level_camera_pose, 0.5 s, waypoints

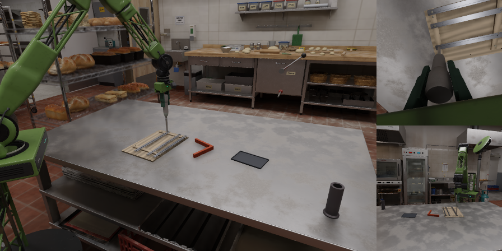R -140 423 1336, 1 100 0, -50 0 -86, 34. Base. Camera 601, -1 38 93, 100 3 0
R465606584501600500450500414034 B500500500

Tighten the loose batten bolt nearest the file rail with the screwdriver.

R464604583501600500450500414010
